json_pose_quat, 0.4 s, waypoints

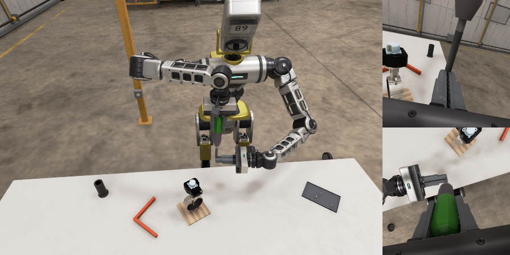R 380 -109 384, 1 0 -100, -9 -100 0, 31. L 383 -100 205, -17 -98 -9, -99 17 0, 2. Base. Camera 1019 -227 944, -76 2 -65, 5 100 -3
{"right": {"position": [0.380, -0.109, 0.384], "rotation": [0.000, -0.999, 0.044, -0.003], "gripper": 0.031}, "left": {"position": [0.383, -0.100, 0.205], "rotation": [0.516, 0.475, -0.563, 0.436], "gripper": 0.002}, "base": [0.000, 0.000, 0.000]}

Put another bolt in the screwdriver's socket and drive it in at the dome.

{"right": {"position": [0.380, -0.109, 0.385], "rotation": [-0.002, -0.999, 0.044, -0.002], "gripper": 0.001}, "left": {"gripper": 0.012}}
